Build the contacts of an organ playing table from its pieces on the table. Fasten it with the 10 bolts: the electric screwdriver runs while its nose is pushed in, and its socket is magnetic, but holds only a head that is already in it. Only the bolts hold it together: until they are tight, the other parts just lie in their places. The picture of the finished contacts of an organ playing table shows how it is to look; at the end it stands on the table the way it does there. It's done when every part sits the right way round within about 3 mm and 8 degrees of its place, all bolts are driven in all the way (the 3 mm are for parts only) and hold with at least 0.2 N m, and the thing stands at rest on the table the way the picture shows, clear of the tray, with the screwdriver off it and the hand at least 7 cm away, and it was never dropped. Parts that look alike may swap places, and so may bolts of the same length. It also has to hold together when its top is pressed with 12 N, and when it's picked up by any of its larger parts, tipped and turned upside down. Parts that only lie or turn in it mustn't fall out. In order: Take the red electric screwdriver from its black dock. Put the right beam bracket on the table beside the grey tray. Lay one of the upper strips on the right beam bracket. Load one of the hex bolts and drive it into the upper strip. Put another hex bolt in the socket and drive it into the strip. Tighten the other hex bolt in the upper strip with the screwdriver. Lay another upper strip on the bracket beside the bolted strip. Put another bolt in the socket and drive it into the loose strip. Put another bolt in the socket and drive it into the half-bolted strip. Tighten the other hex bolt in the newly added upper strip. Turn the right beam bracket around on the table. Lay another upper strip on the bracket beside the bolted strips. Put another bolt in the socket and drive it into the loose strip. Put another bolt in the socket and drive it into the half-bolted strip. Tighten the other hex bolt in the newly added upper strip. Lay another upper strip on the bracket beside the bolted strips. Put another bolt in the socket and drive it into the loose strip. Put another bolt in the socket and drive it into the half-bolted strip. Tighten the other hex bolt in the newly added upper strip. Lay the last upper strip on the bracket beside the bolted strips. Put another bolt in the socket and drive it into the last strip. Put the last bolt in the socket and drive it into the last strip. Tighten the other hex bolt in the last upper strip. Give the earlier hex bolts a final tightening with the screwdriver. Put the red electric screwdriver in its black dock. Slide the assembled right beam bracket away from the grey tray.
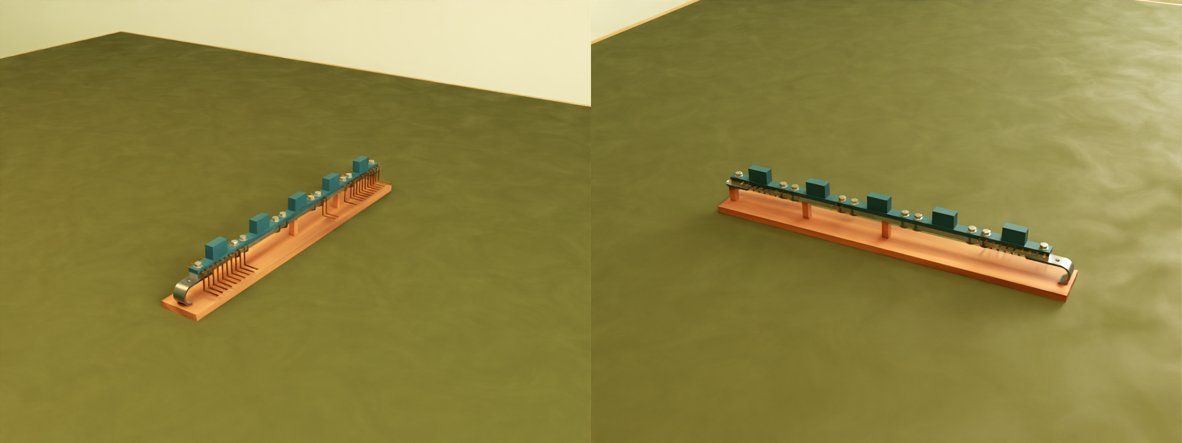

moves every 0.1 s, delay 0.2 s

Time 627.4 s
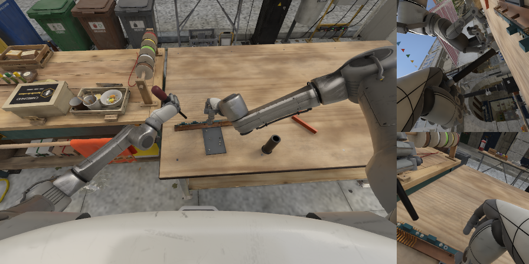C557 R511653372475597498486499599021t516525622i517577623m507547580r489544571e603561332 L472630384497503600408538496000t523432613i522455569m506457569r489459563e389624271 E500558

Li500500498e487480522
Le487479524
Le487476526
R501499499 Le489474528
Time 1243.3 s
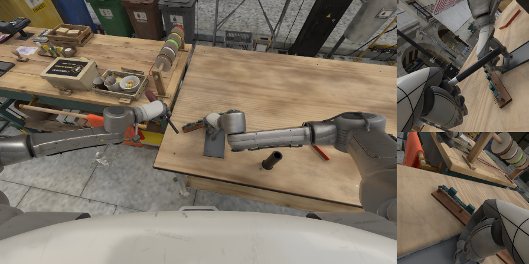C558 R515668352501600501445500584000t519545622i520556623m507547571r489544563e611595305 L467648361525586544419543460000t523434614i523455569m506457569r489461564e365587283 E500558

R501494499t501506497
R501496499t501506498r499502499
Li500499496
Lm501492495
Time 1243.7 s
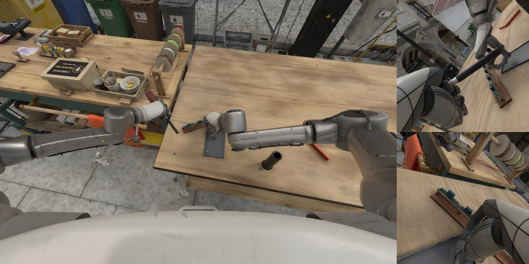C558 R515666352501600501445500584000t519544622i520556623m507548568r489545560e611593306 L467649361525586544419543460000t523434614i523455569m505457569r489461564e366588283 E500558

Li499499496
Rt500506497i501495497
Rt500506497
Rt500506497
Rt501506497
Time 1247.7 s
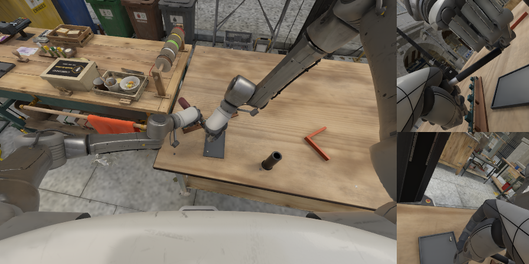C558 R512654332499600501424499435000t519545622i520555623m507548571r489545562e573531332 L497662359530586542422548459000t523434614i523455569m506457570r490461564e383609297 E500558

Rt500505498m500500499r500501500
Rt500505498 Li499500496
Rt500505498
Rt500505498 Lm499493495
Rt500505498
Rt500504498
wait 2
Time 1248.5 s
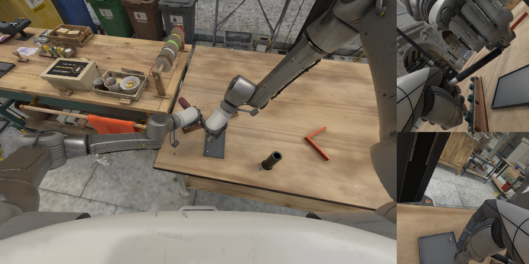C558 R512654332499600501424499435000t519545622i520556623m507548570r489546562e573531332 L497662360530586542422548459000t523434614i522455569m505457570r490460564e383609297 E500558

hold
Rt500505498
Rt500505498
Rt500505498 Lm501493495
Li501499496
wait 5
Rt500505497 Li500500497
Rt500505497
Rt500505497
Rt500506497i501496498r500500499
Rt500506497m500500499 Li499499497m499493495
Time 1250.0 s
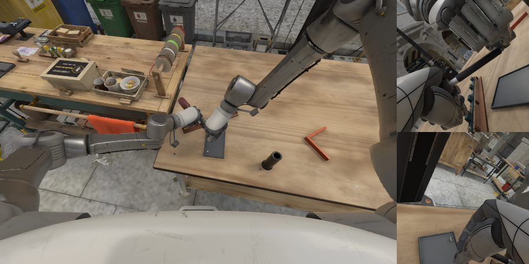C558 R512654332499600501424499435000t519545622i520555623m507548570r489546562e573531332 L497662360530586542422548459000t523434614i523455569m506457569r490461564e383609297 E500558

Rt500506497r500500498
Rt500506497m500501498
Rt500506497r500501499 Lr499493494
Rt500506497
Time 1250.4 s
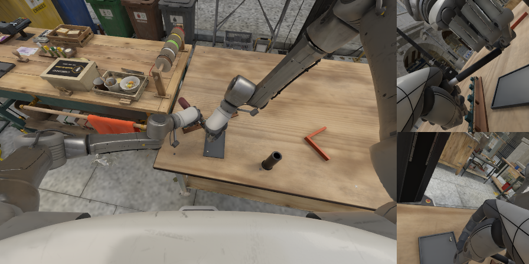C558 R512654332499600501424499435000t519545622i520555623m507548569r489546561e573531332 L497662360530586542422548459000t523434614i522455569m506457569r490461564e383609297 E500558

Rt500506497
Rt500506497
Rt500506497
Rt500506497 Li501500496m501492495
R500499499500504502500t500506497e512507498
R498499500501511504500t500506497e527514495
R497498501499514503500t500506497
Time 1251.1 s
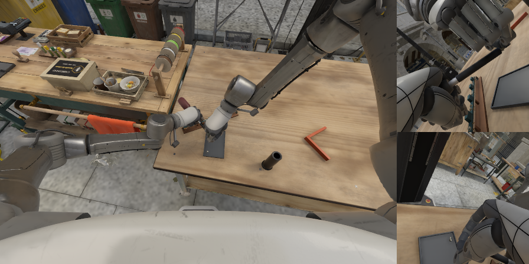C558 R512654332498600501423499436000t519545622i520555623m507549568r489547560e573531332 L497662359530586542422548459000t523434614i522455569m506457569r489461564e383609297 E500558

R498497502497513502500t500506497 L501498499r499492494
R498498501498509501500t500506497
R497498501t500506497
R497499501500501501500t500506497
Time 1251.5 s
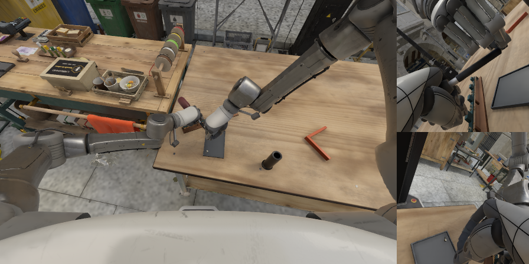C558 R511653333495600499413495451000t519545622i520555623m507549568r489547560e582534330 L497661360530586542422547459000t523434614i523455569m506457569r489461564e382608298 E500558

R498499501t500506497
Rt500506497 Li499499497
R499498500t500506497
R498498500
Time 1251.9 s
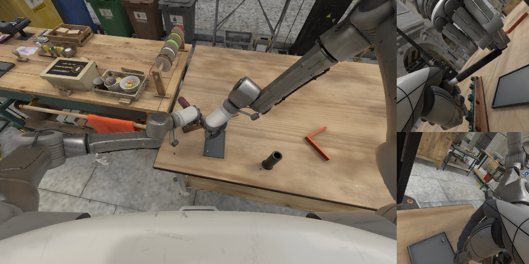C558 R510653334494600498412494453000t519544622i520555623m507549568r489547560e583535329 L497661360530586542422548459000t523434614i523455568m506457569r489461564e382608298 E500558

R498499500t500506498i500497499 Lm499492495
R498499500t500506498i500496498
R499498500501498499500t500504498i500497498m500499501r500499501
R499498500502494499500t500504498m500499502r500499502
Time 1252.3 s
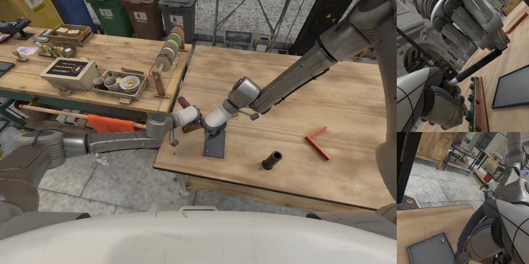C558 R510653334494600498412494453000t519545622i520556623m507549568r489547560e583535329 L497661360531586542422548459000t523434614i522455569m506457569r489461564e382608298 E500558

R499499500504490500500m500499503 Li501500496
R499499500505487500500 Lr500492495
R500498501505485499500 Lm501493495
R500498501504488499500t500505498
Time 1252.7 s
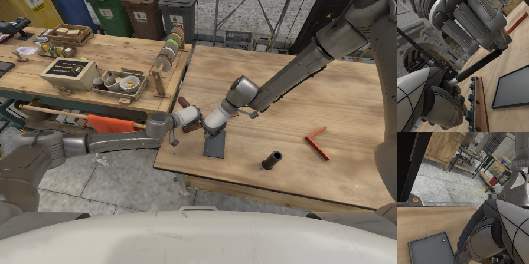C558 R510653333495600502417496444000t519544622i520556623m507548570r489546562e580534330 L497661360531586541422548459000t523434614i522455569m505457569r489461564e382608298 E500558

R499498502503494499500t500505498
R498498503501499500500t500504498
R497498503499502500500 Li500499497
R497498504t500504498
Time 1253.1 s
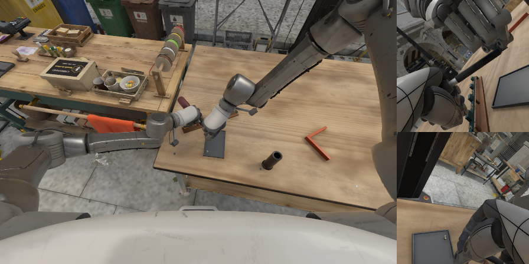C558 R514648336495600506426500433000t519545622i520556623m507548571r489546562e580528334 L501657362530586542423548458000t523434614i523455569m506457569r490461564e387604299 E500558

R497498504500501500500
R497497504t500504499
R497497503t500504499
R497497503t500504499
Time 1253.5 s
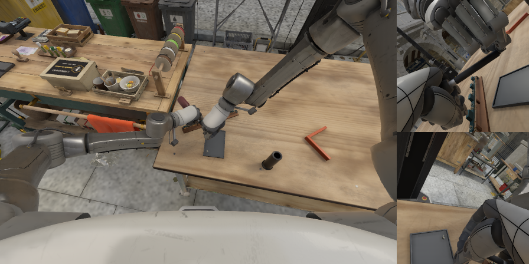C558 R509652335495600504424499435000t519545622i520556623m507548571r489546562e575532331 L496661360531586541422548459000t523434614i522455569m506457569r490461564e382608298 E500558

R497497504t500504498 L503499495502499502500
Rt500503498
R498499503t500502500 Li500499496m500492495
R497499502r500499501 L504499495
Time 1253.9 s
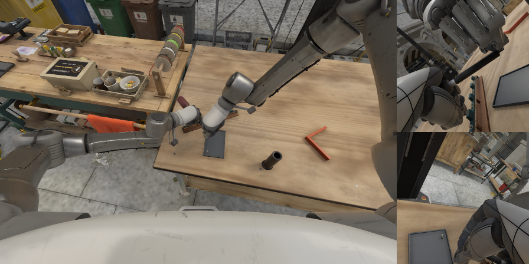C558 R509652335495600504424499435000t519547621i519557624m507548571r489546562e575532331 L496661360530586541422548458000t523434614i522455569m506457569r490461564e382608298 E500558

Rt500503500
R499499500
R501499499t500503499i501496498
R503500497t500504499i501495498m500500499r500501499 Lr499492495
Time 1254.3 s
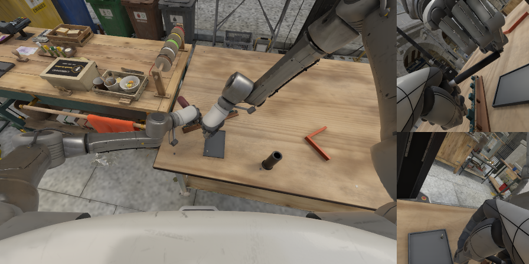C558 R508652335495600504424499435000t519547621i520556623m507548571r489545563e575532331 L496661360530586541422548459000t523434614i522455569m506457569r490461564e382608298 E500558

R504501496t500504499r500501498
R505502495t500503499
R505502494i501496498
R505502494t500503499r500500501
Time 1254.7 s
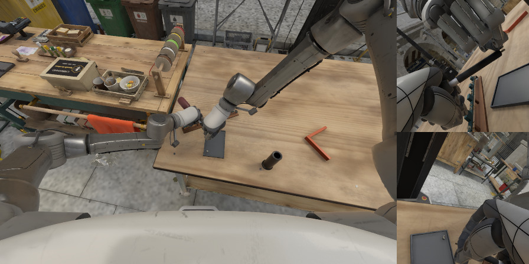C558 R510652334495600505424499435000t519547622i520556623m507548570r489546562e576532331 L497661360529586543422547459000t523434614i522455569m506457570r489461564e383608298 E500558

R504502494i501495498
R504498494t500504498r501500500
R503494495t500504498m500501499r500500499
R501489497499500499500t500505498i500494497
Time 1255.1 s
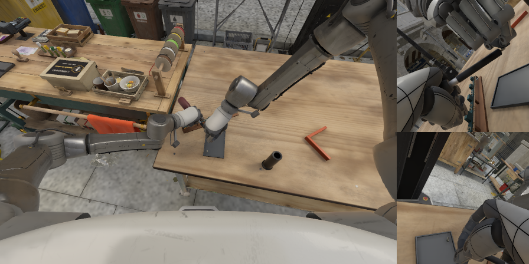C558 R511653332495600505424499435000t519547622i520556623m507548570r489546562e578532331 L497661359529586543422547459000t523434614i522455569m506457570r489460564e383608298 E500558

R499486499498500498500t500505498m500501498r500501499e495491500
R497485500498500498500t500505498
R497486500498500498500t500505498e495493500
R499491499498500498500t500505498r500500499
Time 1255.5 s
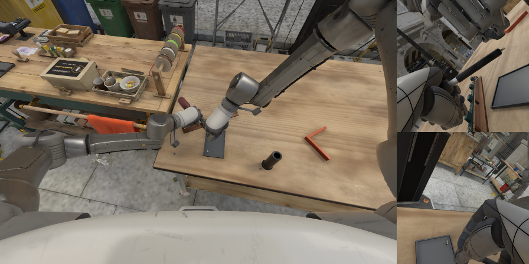C558 R512649331497600503424500435000t519546622i520555623m507549568r489546561e578529330 L497661360529586543422547459000t523434614i522455569m506457570r489460564e383608298 E500558

Rt500505498
Rt500505498
Rt500505498
Rt500505498
Rt500505498
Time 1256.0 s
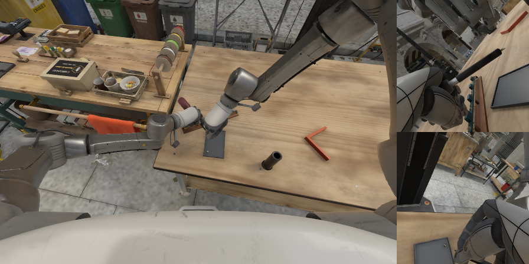C558 R511646331499600501424500436000t519546622i520555623m507549568r489547560e577526330 L497662359529586543422547459000t523434614i522455569m506457570r489460564e383609297 E500558

Rt500505498
Rt500505498
Rt500505498
Rt500505498
Rt500505498
Rt500505498
Rt500505498 Lm500493494
Rt500505498
Rt500505498
Rt500505498
Rt500505498
Rt500505498
Rt500505498
Rt500505498
Rt500505498
Rt500505498 Lm500492495
Rt500505498
Rt500505498
Rt500505498
Rt500505498 Li500499495
Rt500505498
Rt500505498
Rt500505498
Rt500505498
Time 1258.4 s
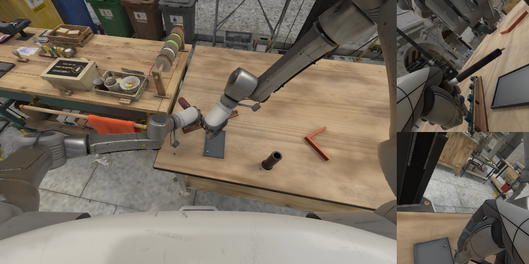C558 R511646331499600501424500436000t519546622i520555623m507549568r489547560e577526330 L497662359529586543422547459000t523434614i522455568m506457570r489460564e383609297 E500558

Rt500505498
Rt500505498
Rt500505498 Li500499496
Rt500505498
Rt500505498 Lr500492494
Rt500505498
Rt500505498
Rt500505498 Lm501492495
Rt500505498 Lr499492495
Rt500505498
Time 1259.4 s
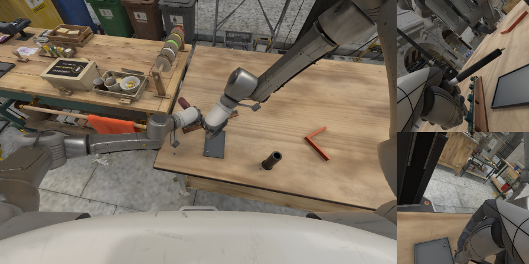C558 R511646331499600501424500436000t519546622i520555623m507549568r489547560e577526330 L497662359529586543422547459000t523434614i522455568m506457570r490461564e383609297 E500558

Rt500505498
Rt500505498
Rt500505498
Rt500505498 Lm500493495
Rt500505498
Rt500505498
Rt500505498
Rt500505498
Rt500505498 Lm499493495
Rt500505498
Rt500505498
Rt500505498
Rt500505498
Rt500505498
Rt500505498
Rt500505498
Rt500505498 Lm501493495
Rt500505498
Rt500505498
Rt500505498
Rt500505498
Rt500505498
Rt500505498
Rt500505498 Lr499492495
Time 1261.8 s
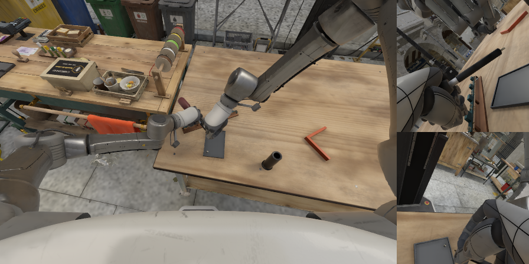C558 R511646331499600501424500436000t519546622i520555623m507549568r489547560e577526330 L497662359529586543422547459000t523434614i522455568m506457570r490461564e383609297 E500558

Rt500505498
Rt500505498
Rt500505498
Rt500505498
Rt500505498 Li500498496
Rt500505498 Lm500493495
Rt500505498
Rt500505498
Rt500505498
Rt500505498
Rt500505498 Li500499496
Rt500505498 Lm499493494
Rt500505498
Rt500505498
Rt500505498
Rt500505498
Rt500505498
Rt500505498 Lm501492495
Rt500505498
Rt500505498
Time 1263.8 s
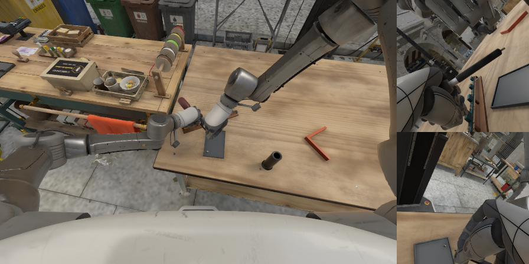C558 R511646331499600501424500436000t519546622i520555623m507549568r489547560e577526330 L497662359529586543422547459000t523434614i522455568m506457569r489460564e383609297 E500558

Rt500505498
Rt500505498
Rt500505498 Lr499492494
Rt500505498
Rt500505498
Rt500505498
Rt500505498
Rt500505498
Rt500505498
Rt500505498 Li501499496
Rt500505498
Rt500505498 Lr500492495
Rt500505498
Rt500505498 Li500499496
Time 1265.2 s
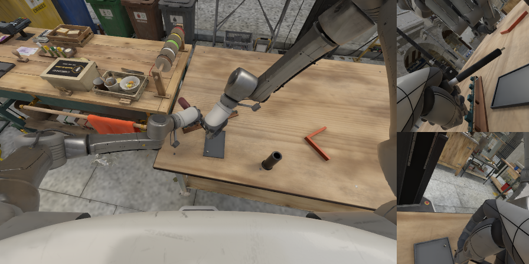C558 R511646331499600501424500436000t519546622i520555623m507549568r489547560e577526330 L497662359529586543422547459000t523434614i523455568m506457569r490461564e383609297 E500558

Rt500505498
Rt500505498
Rt500505498
Rt500505498
Rt500505498 Lm499493495
Rt500505498 Lr499492495
Rt500505498 Li499499496
Rt500505498
Rt500505498
Rt500505498
Rt500505498 Lm501493495
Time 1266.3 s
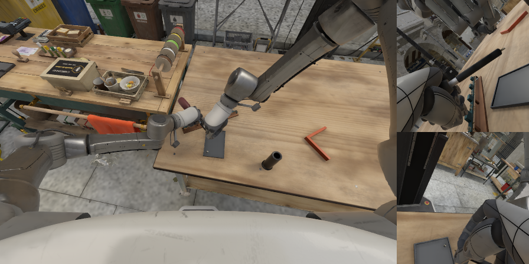C558 R511646331499600501424500436000t519546622i520555623m507549568r489547560e577526330 L497662359529586543422547459000t523434614i522455569m505457570r490460564e383609297 E500558

Rt500505498 Li500499496
Rt500505498
Rt500505498 Lr499492494
Rt500505498
Rt500505498
Rt500505498 Li501499496
Rt500505498
Rt500505498
Rt500505498
Rt500505498
Rt500505498
Rt500505498 Li500499496
Rt500505498
Rt500505498
Rt500505498 Lr499492495
Rt500505498
Rt500505498
Rt500505498 Lm499493495
Rt500505498 Li499499496
Rt500505498
Rt500505498
Rt500505498
Rt500505498 Li500499496m501493495
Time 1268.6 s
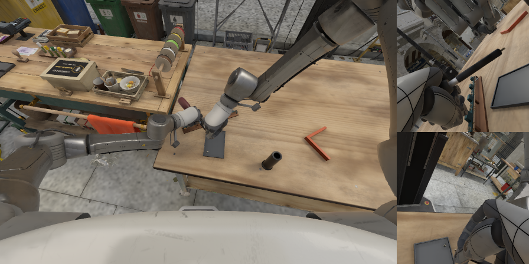C558 R511646331499600501424500436000t519546622i520555623m507549568r489547560e577526330 L497662359529586543422547459000t523434614i522455569m505457570r489460564e383609297 E500558

Rt500505498
Rt500505498
Rt500505498
Rt500505498
Rt500505498 Li501499496
Rt500505498 Lr500492494
Rt500505498
Rt500505498
Rt500505498
Rt500505498
Rt500505498
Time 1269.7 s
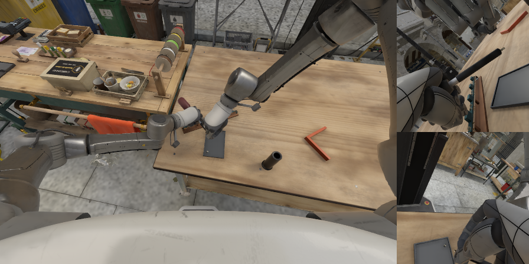C558 R511646331499600501424500436000t519546622i520555623m507549568r489547560e577526330 L497662359529586543422547459000t523434614i523455568m506457570r490461564e383609297 E500558

Rt500505498 Li500499496r499492495
Rt500505498
Rt500505498
Rt500505498
Rt500505498
Rt500505498
Rt500505498
Rt500505498 Li499499496
Rt500505498
Rt500505498
Rt500505498
Rt500505498
Rt500505498 Lm499493494
Rt500505498 Li500499496
Rt500505498
Rt500505498
Rt500505498 Li501499496
Rt500505498
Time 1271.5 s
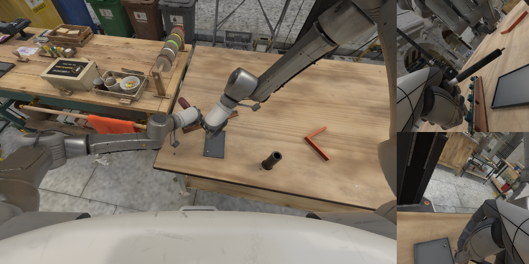C558 R511646331499600501424500436000t519546622i520555623m507549568r489547560e577526330 L497662359529586543422547459000t523434614i522455568m505457569r489460564e383609297 E500558

Rt500505498 Lm501492495
Rt500505498
Rt500505498
Rt500505498
Rt500505498
Rt500505498
Rt500505498 Li500499496r499492495
Rt500505498
Rt500505498
Rt500505498
Rt500505498 L500498499
R500499500500503500500t500501499i501499498m499499502r500499502e505506500 L497494502501500501500
R500500503499508500500t498491500i499509500m499498504r500498505 L494489507502500502500i499499496
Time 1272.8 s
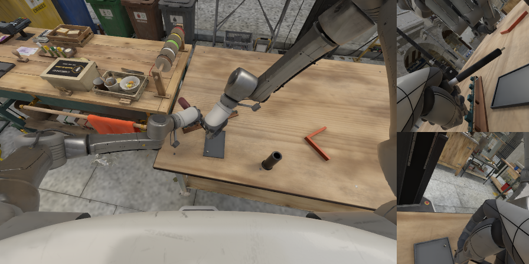C558 R511646331499600501424500436000t519546622i520555623m507549568r489547560e577526330 L497662359529586543422547459000t523434614i522455568m506457570r489460564e383609297 E500558

R500501509498517499500t497481501i498519500m500497508r500496508e514511498 L489479512507499506500
R500502514497525498500t496480501i497519501m500499506r500498508 L484470517512498511500
R500503518496530499500i498513501m500500505r500499506 L483464518518497516500
R500504521496533499500m500501506r500500504 L483461517523497521500
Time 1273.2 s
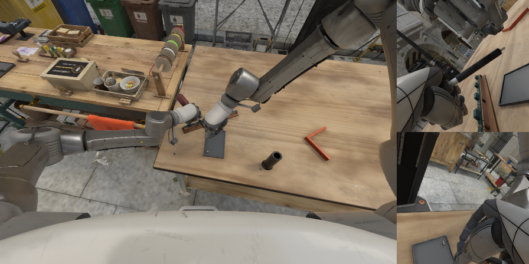C558 R511647334500600499416500446000t518539622i519563623m507547572r489544565e581529329 L494657363526584547421546461000t523434614i522455568m506457570r489460564e381604300 E500558

R500505523496533500500i500502500r500500502 L486462513526496524500
R500506524496533500500t500499500 L490465509527496526500i500499496r499492494
R501507525497534500500 L494471505527496527500e518484521
R501506525497534501500 L498477502527495527500m499493495
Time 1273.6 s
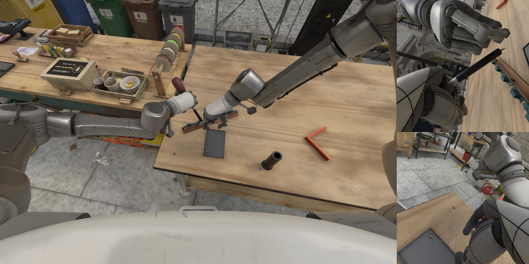C558 R511648343500600492400499490020t516525622i517576624m507547580r489543571e588534327 L486642372502568573411534470000t523434614i522455568m506457570r489460564e379590309 E500558

R501507524497534502500 L501488499525495526500i501499496e527503517
R501508524497534502500 L503500498522496524500
R501509524497534503500 L503510499517497518500
R500510523498534503500 L501516499510498511500
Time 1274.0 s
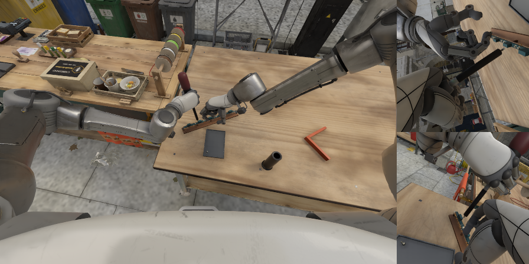C558 R511652354494599486408500540021t515525622i517577624m507547580r489543571e597544324 L482632376477530593404510473000t523434614i522455568m505457570r489460564e387587316 E500558

R501513521499533503500 L500515499505499505500
R500515519499530503500 L499510499501499502500m501493495e506505501
R500514514500524503500 L499505499
R500511508501516502500 L500502499
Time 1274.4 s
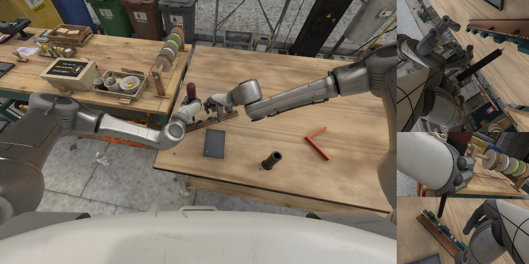C559 R510656364483598487439500579021t515525622i517577624m507547581r489543571e604562319 L482636376471507595404497471000t523434614i523455568m505457570r489460564e394593317 E500558

R500509503501509501500 L500501499499500499500
R499507500
R499507498
R499507499
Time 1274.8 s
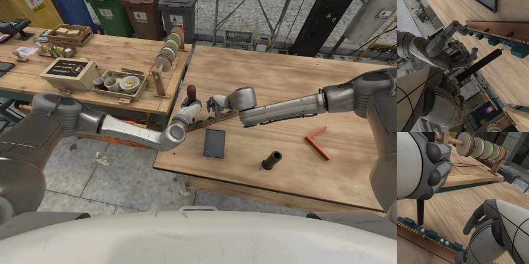C558 R511661369477597491461499592021t515525622i517577624m507547581r489543571e605574316 L482638376470508595404496471000t523434614i523455568m506457569r489461564e395593317 E500558

R500506499 Li500499497
R500505499 Lr500492495
R500504499
hold
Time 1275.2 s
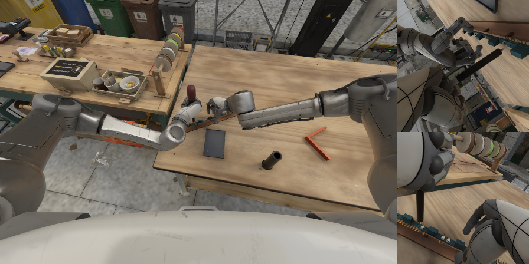C558 R510665369477597492461499592021t515525622i517577624m507547581r489543571e604578315 L482638376470508595404496471000t523434614i523455568m506457569r489461564e395593317 E500558

hold
Li499499496m499493495r499492495
hold
hold
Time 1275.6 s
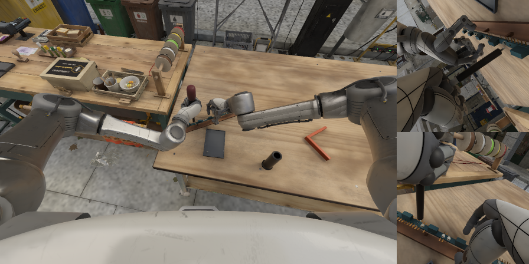C558 R511666369477597492461499592021t515525622i517577624m507547581r489543571e604579315 L482638376470508595404496471000t523433614i522455569m506457570r490460564e395593317 E500558

hold
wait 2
Li500500496
Li501500496
Lm501493495
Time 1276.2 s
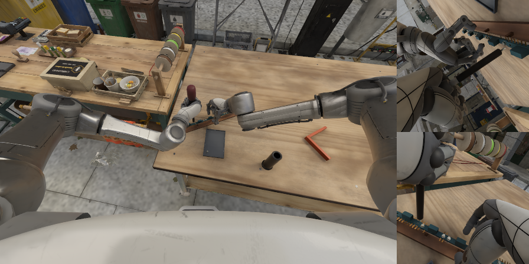C558 R511666369477597492461499592021t515525622i517577624m507547581r489543571e604579315 L482638376470508595404496471000t523434614i522455569m505457570r490460564e395593317 E500558

hold
Lr499492495
hold
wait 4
Li500499496
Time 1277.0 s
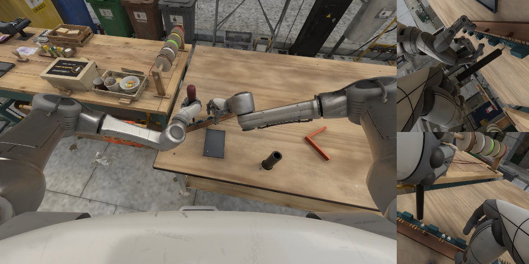C558 R511666369477597492461499592021t515525622i517577624m507547581r489543571e604579315 L482638376470508595404496471000t523434614i522455568m506457570r489460564e395593317 E500558

hold
hold
Lm499493495
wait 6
Lm501493495
hold
hold
Li499499497
hold
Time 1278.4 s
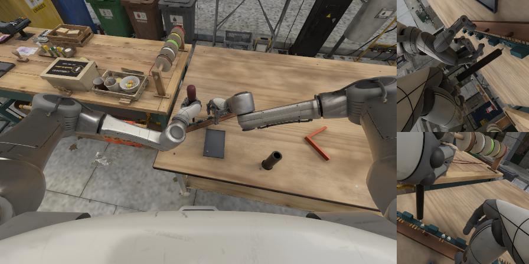C558 R511666369477597492461499592021t515525622i517577624m507547581r489543571e604579315 L482638376470508595404496471000t523434614i522455568m506457570r489460564e395593317 E500558

hold
hold
hold
Li500499496
hold
hold
Li501499496m499493495
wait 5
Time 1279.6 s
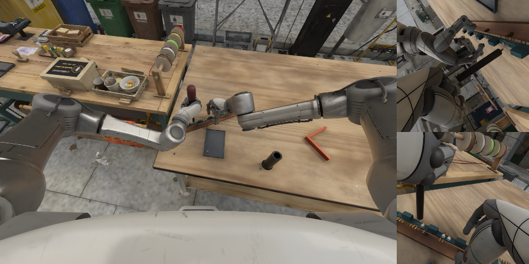C558 R511666369477597492461499592021t515525622i517577624m507547581r489543571e604579315 L482638376470508595404496471000t523434614i522455569m505457570r489460564e395593317 E500558

hold
Lm501493495
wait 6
Li500499496
hold
hold
Lm499493494r499492494
